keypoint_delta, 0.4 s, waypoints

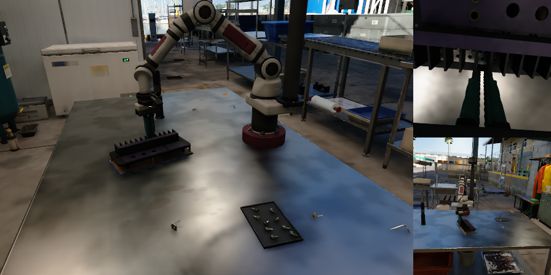R -218 429 995, 0 100 0, -83 0 -56, 5. Camera 480, -1 40 92, 100 2 0

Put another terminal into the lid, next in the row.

R502500499503500503495500498
